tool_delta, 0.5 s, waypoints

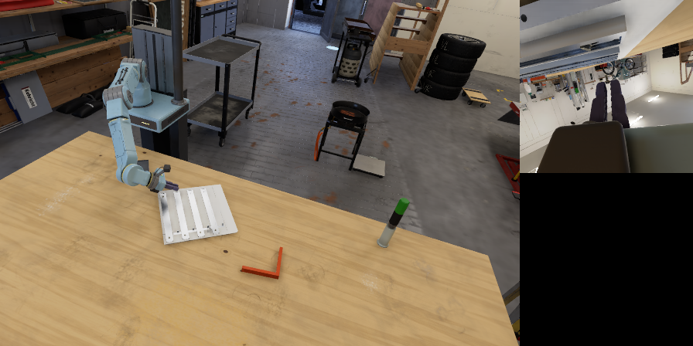R -254 874 1042, 82 49 29, -33 0 94, 6. Base. Camera 1691, 7 58 81, 99 -12 0

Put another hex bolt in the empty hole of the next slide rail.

R530501518500500500494 B500500500
